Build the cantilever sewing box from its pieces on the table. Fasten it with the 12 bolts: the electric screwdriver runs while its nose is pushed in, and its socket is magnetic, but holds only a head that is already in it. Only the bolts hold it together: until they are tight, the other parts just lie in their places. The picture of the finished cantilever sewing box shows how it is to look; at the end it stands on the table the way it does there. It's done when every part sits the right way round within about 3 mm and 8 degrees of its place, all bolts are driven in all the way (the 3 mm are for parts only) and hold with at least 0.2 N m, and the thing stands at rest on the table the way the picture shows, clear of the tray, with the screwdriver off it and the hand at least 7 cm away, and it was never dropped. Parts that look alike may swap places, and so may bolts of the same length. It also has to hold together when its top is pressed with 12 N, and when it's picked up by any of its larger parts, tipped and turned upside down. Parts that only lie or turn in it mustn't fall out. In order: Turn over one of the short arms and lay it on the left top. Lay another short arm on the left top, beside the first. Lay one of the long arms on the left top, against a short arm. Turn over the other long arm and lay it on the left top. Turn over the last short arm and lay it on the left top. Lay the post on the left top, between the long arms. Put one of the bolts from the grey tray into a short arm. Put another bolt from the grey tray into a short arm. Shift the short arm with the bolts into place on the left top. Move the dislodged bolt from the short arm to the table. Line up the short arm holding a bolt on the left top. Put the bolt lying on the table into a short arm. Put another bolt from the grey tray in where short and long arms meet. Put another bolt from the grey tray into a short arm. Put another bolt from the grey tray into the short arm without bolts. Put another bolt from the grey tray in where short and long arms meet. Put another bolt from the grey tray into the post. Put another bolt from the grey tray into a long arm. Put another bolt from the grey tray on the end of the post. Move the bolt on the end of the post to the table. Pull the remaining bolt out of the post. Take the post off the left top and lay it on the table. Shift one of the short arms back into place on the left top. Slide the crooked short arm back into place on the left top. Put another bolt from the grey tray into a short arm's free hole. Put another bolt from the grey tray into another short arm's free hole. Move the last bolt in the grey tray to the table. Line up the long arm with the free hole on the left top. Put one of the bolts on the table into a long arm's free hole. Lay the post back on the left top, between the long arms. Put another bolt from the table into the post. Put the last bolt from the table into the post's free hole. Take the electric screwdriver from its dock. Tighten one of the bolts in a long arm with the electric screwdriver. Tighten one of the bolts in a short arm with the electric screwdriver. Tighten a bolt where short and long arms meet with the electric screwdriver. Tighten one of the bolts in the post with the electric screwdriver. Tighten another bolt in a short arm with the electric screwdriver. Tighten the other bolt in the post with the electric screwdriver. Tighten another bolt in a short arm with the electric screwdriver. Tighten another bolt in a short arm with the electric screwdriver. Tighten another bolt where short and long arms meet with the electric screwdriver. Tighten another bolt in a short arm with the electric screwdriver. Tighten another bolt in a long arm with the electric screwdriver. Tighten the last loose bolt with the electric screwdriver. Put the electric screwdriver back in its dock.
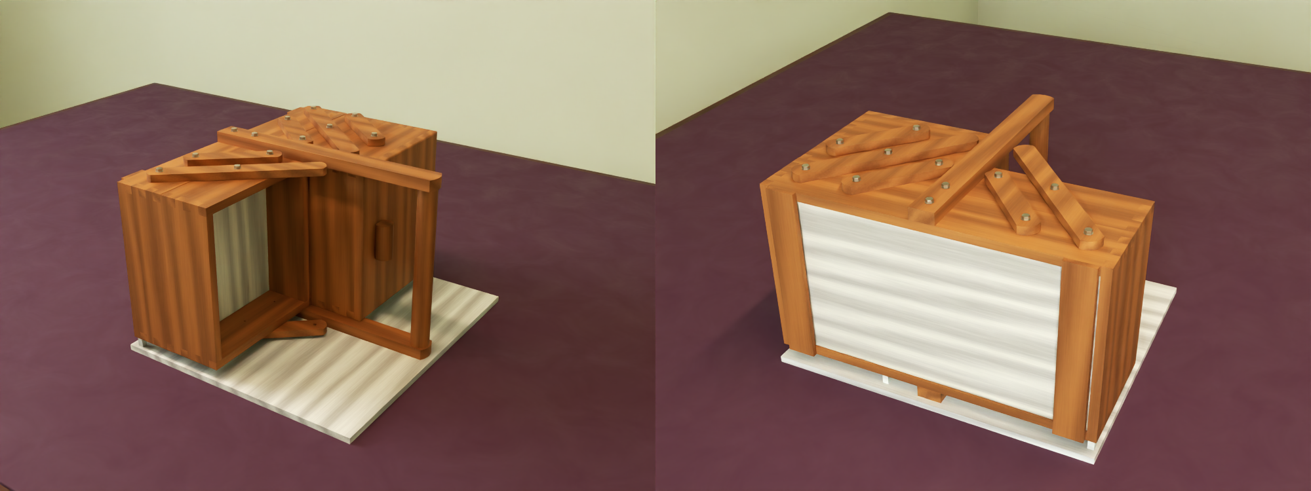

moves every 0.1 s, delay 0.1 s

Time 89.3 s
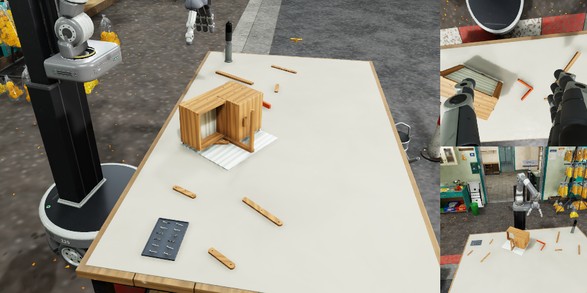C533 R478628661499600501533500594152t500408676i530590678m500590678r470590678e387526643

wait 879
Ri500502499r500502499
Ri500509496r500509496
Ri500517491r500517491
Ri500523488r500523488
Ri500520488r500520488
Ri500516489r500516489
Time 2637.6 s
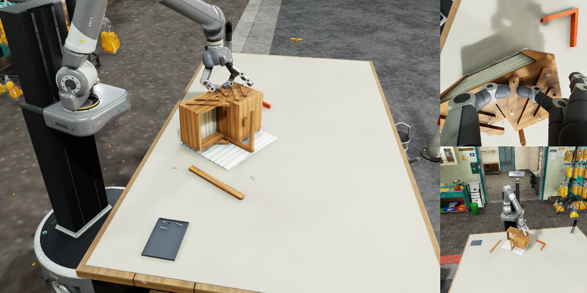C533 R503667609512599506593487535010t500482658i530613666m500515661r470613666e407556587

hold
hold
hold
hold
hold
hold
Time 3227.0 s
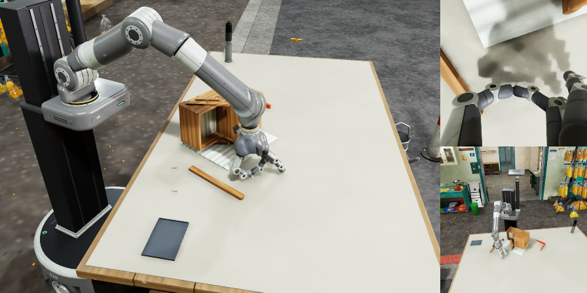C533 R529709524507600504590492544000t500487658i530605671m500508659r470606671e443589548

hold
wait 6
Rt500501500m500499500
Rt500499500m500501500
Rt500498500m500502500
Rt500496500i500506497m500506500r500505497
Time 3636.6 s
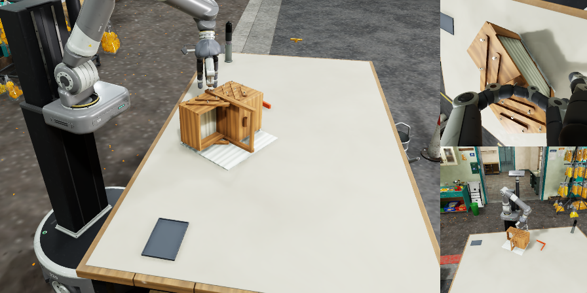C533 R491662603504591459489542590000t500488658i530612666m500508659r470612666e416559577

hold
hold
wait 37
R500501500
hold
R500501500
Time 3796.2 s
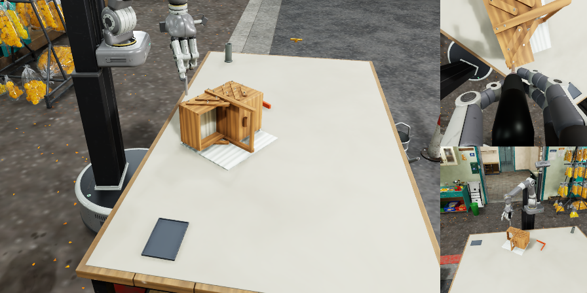C533 R469629575501600500542500409020t500476675i530515677m500519677r470595676e426535661

R501506500500500501500
R501504500
R500501501
hold
hold
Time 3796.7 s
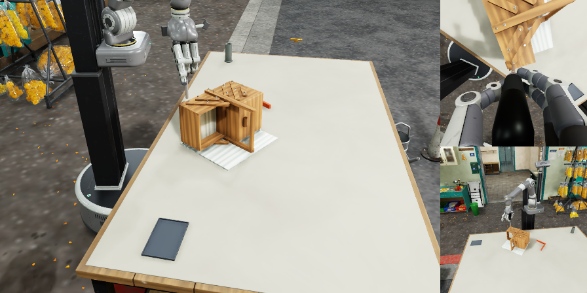C533 R469632575499600500542501409020t500476675i530515677m500519677r470595676e427536660

R500499500
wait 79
Rm500479490
hold
hold
hold
hold
hold
hold
hold
hold
hold
hold
hold
hold
hold
hold
hold
hold
hold
hold
hold
hold
hold
hold
hold
hold
hold
hold
hold
hold
hold
hold
hold
hold
hold
hold
hold
hold
hold
R501499501t500523490i500484493m500484494
R504501502
R505503502
R503503501
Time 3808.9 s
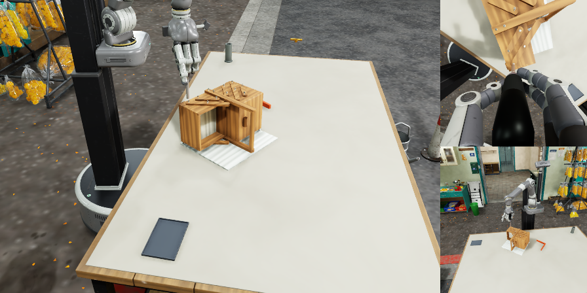C533 R471633575499600500542501409020t500476675i530515677m500519677r470595676e428536660

R501503501
R500502501500500500500t500523490
R500501500
R499501500
R499501500
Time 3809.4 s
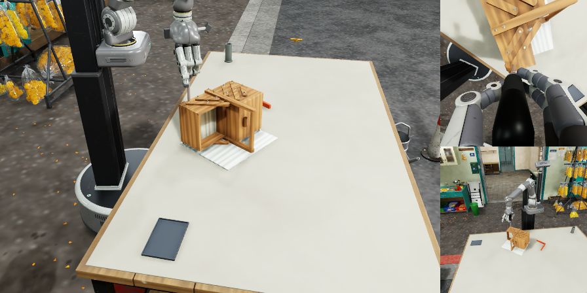C533 R471634575499600500542501409020t500476675i530515677m500519677r470595676e428537660

hold
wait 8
R500502500
hold
R500503500
hold
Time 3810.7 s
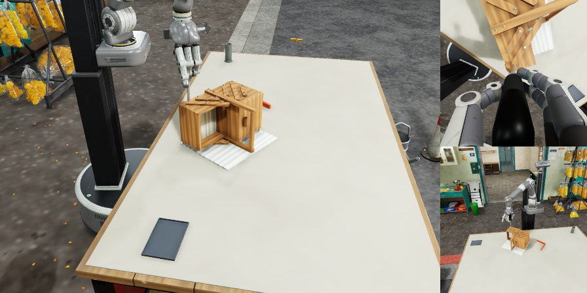C533 R471635576499600500542501409020t500476675i530515677m500519677r470595676e428537660

hold
R500503500
hold
R500503500
R500503500
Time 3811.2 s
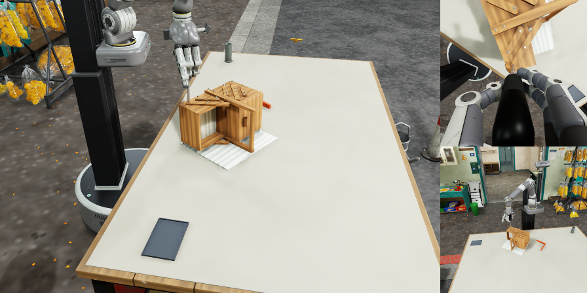C533 R471635576499600500542501409020t500476675i530515677m500519677r470595676e429537660

hold
R500503500
hold
R500503500
R500504500
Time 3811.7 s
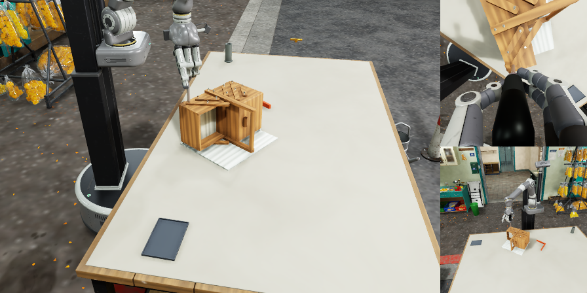C533 R471636576499600500542501409020t500476675i530515677m500519677r470595676e429537660

hold
hold
hold
R500504500
hold
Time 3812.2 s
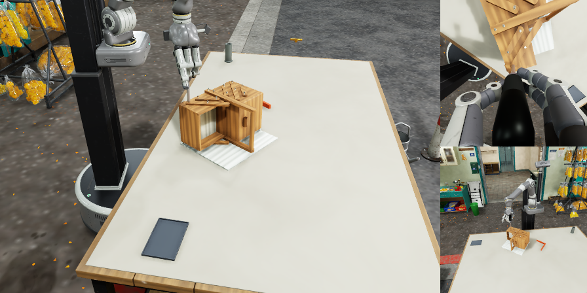C533 R471636576499600500542501409020t500476675i530515677m500519677r470595676e429537660

hold
hold
R501504500
hold
hold
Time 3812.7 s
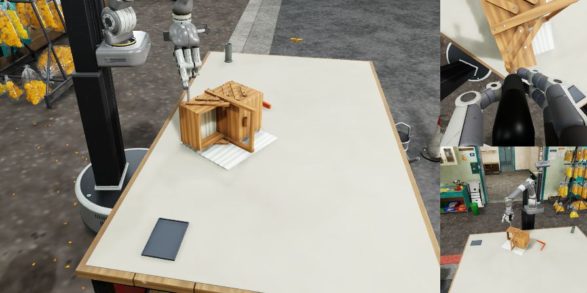C533 R471636576499600500542501409020t500476675i530515677m500519677r470595676e429537659

hold
hold
R500504500
hold
hold
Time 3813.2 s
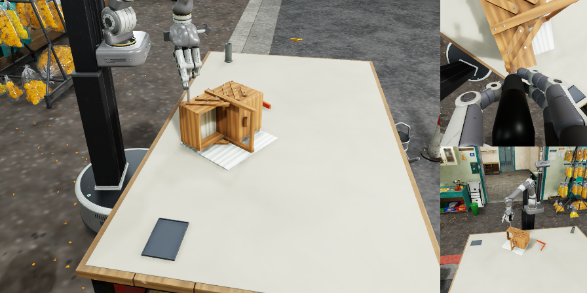C533 R471637576499600500542501409020t500476675i530515677m500519677r470595676e429537659

hold
hold
R500504500
hold
hold
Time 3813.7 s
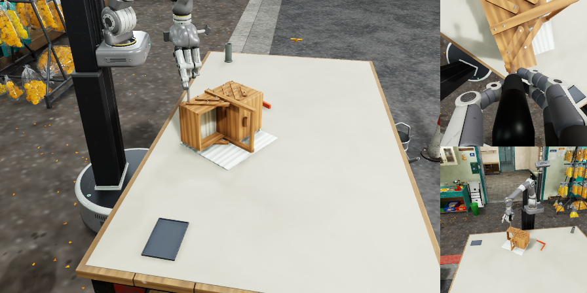C533 R471637576499600500542501409020t500476675i530515677m500519677r470595676e429537659

hold
hold
hold
R500504500
hold
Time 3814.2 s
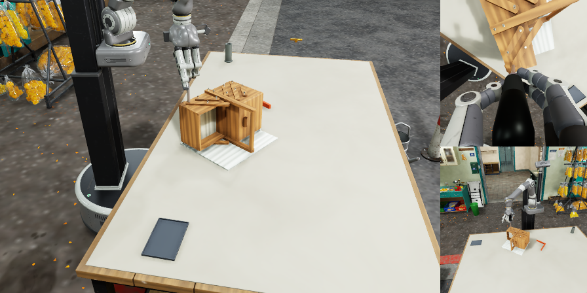C533 R471637576499600500542501409020t500476675i530515677m500519677r470595676e429537659

hold
hold
hold
hold
hold
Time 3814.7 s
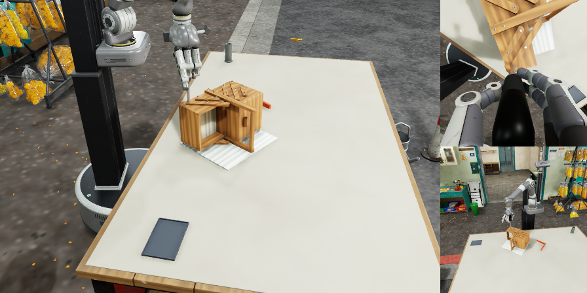C533 R471637576499600500542501409020t500476675i530515677m500519677r470595676e429537659

hold
hold
R501504500
hold
hold
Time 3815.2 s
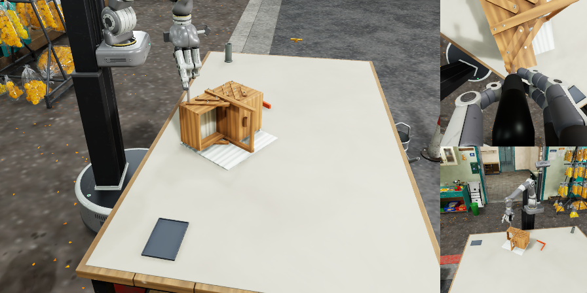C533 R471637576499600500542501409020t500476675i530515677m500519677r470595676e429537659

hold
hold
hold
R500504500
hold
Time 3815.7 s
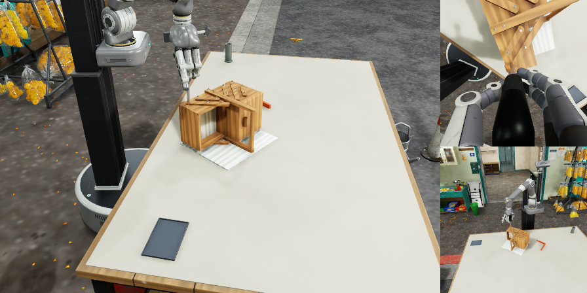C533 R471637576499600500542501409020t500476675i530515677m500519677r470595676e429537659

hold
hold
R500504500
hold
hold
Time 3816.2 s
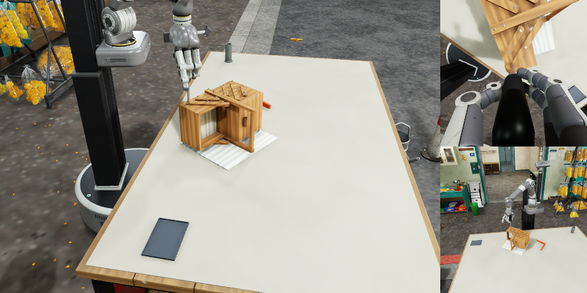C533 R471638576499600500542501409020t500476675i530515677m500519677r470595676e429537659

hold
hold
hold
R501504499
hold
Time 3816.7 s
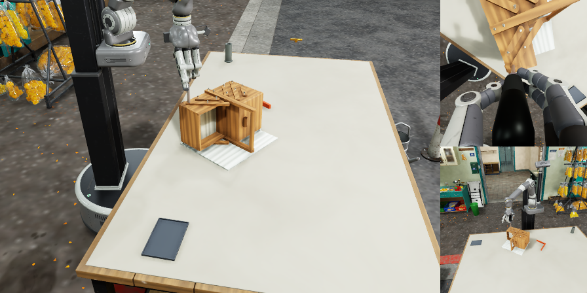C533 R471638576499600500542500409020t500476675i530515677m500519677r470595676e429537659

R500505500
hold
hold
hold
hold
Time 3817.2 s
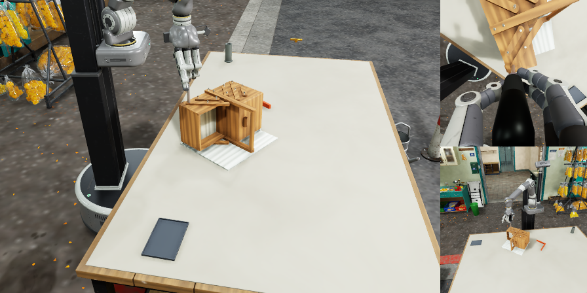C533 R471638576500600500542501409020t500476675i530515677m500519677r470595676e429537659

hold
Re498500497
hold
hold
hold
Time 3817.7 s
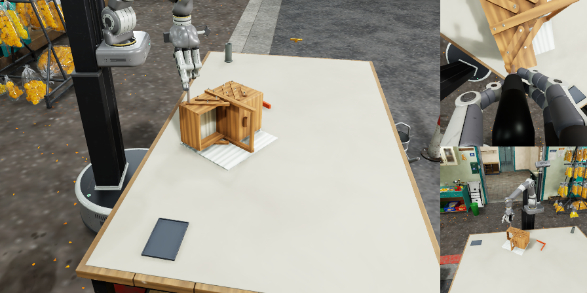C533 R471638576499600500542501409020t500476675i530515677m500519677r470595676e428537659

hold
hold
hold
hold
hold
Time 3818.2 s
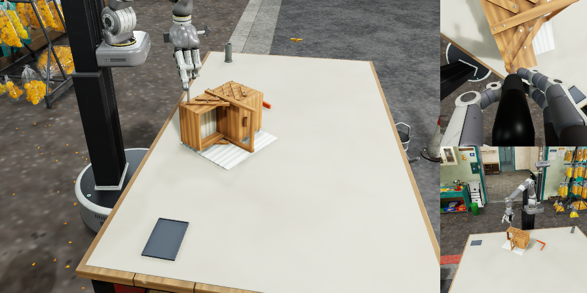C533 R471638576500600500542501409020t500476675i530515677m500519677r470595676e428537659

hold
hold
hold
hold
hold
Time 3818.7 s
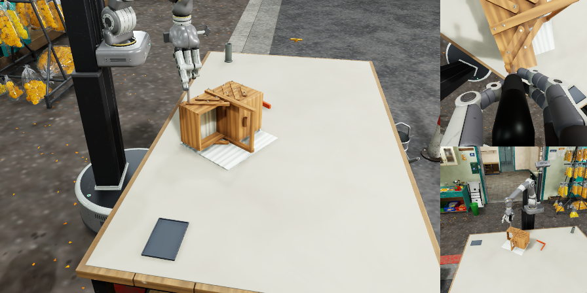C533 R471638576500600500542501409020t500476675i530515677m500519677r470595676e428537659

hold
hold
hold
hold
hold
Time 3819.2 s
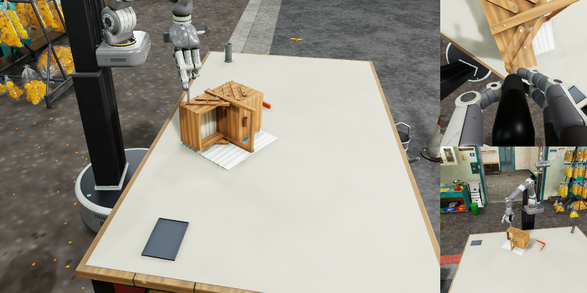C533 R471638576500600500542501409020t500476675i530515677m500519677r470595676e428537659

hold
hold
hold
hold
hold
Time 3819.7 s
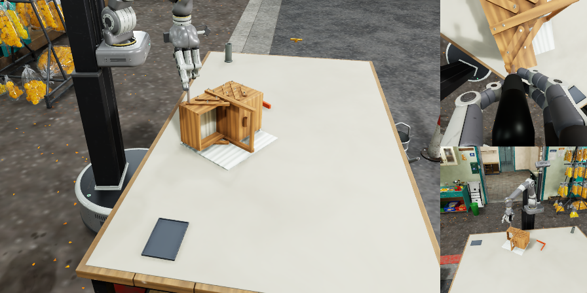C533 R471638576500600500542501409020t500476675i530515677m500519677r470595676e428537659

hold
hold
hold
hold
hold
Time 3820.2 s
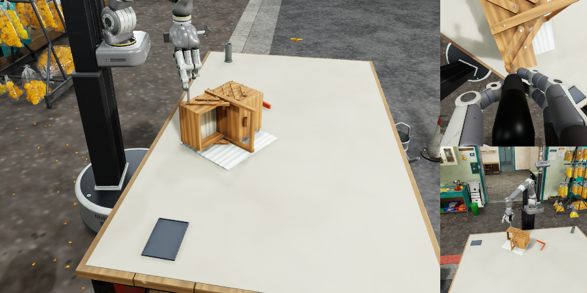C533 R471638576500600500542501409020t500476675i530515677m500519677r470595676e428537659

hold
hold
hold
hold
hold
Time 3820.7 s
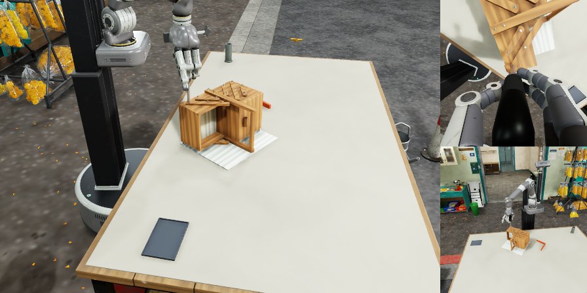C533 R471638576500600500542501409020t500476675i530515677m500519677r470595676e428537659

hold
hold
hold
hold
hold
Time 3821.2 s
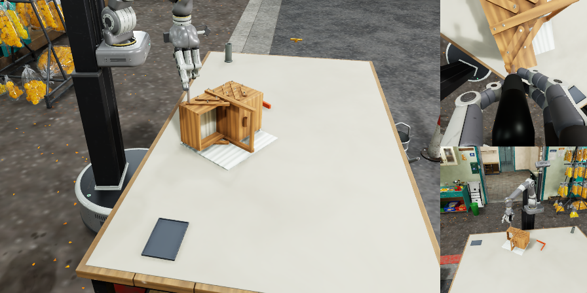C533 R471638576500600500542501409020t500476675i530515677m500519677r470595676e428537659

hold
hold
hold
hold
hold
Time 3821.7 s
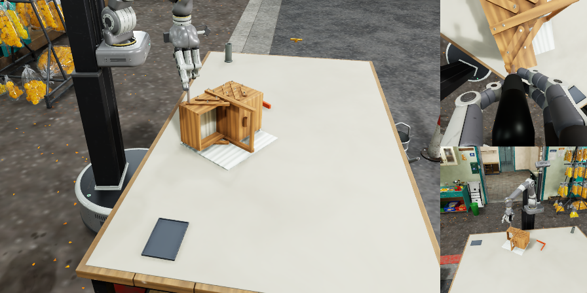C533 R471638576500600500542501409020t500476675i530515677m500519677r470595676e428537659

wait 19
R501504500
hold
R500501500
R500497500
R501493499
R501489499
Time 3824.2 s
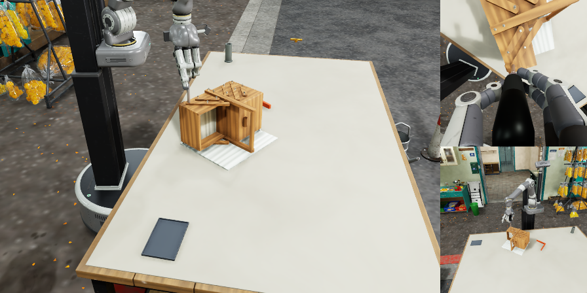C533 R471636576499600500542501409020t500476675i530515677m500519677r470595676e428536659

R502484501
R504484505
R508490510
R513495515
R513499517
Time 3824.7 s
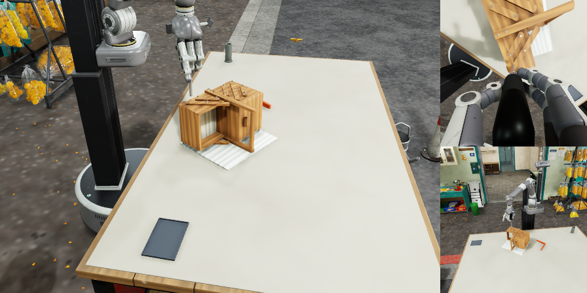C533 R474631578499600500541501409020t500476675i530515677m500519677r470595676e427535661

R510501513
R505502507
R502501502
hold
hold
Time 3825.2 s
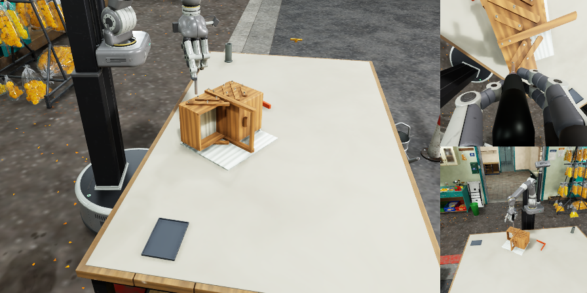C533 R478632583499600500541501409020t500476675i530515677m500519677r470595676e427535664

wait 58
Rt500522491
hold
hold
hold
hold
hold
hold
hold
hold
hold
hold
hold
hold
hold
hold
hold
hold
hold
hold
hold
hold
R500499501t500523490
R502501502
R505503504
R504504503
R502503502
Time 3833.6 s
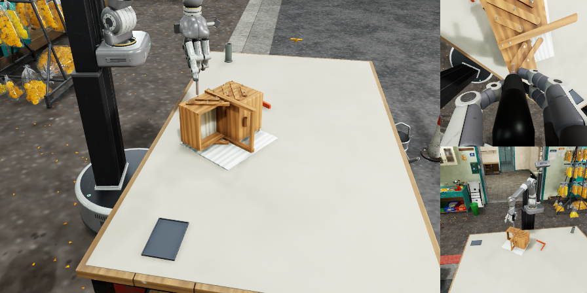C533 R479633584499600500542501409020t500476675i530515677m500519677r470595676e428535664

R500502501
R500502500
R500502500
R500502500
hold
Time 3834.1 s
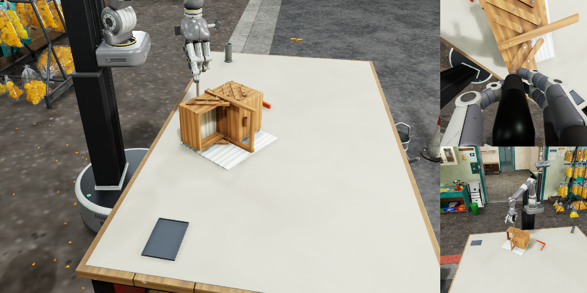C533 R479634584499600500542501409020t500476675i530515677m500519677r470595676e428535663

hold
hold
hold
hold
hold
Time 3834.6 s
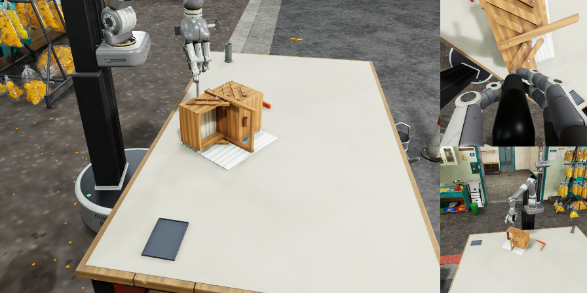C533 R479634584499600500542501409020t500476675i530515677m500519677r470595676e428535663

hold
hold
hold
R500502500
R500503500
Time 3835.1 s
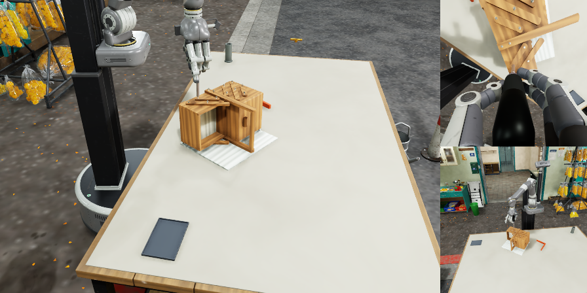C533 R479634584499600500542501409020t500476675i530515677m500519677r470595676e428535663

R500504500
hold
R500504500
hold
hold
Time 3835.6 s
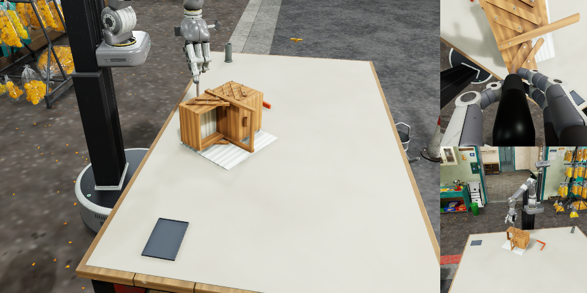C533 R479635584499600500542501409020t500476675i530515677m500519677r470595676e429535663

R500504500
hold
hold
R500504500
hold
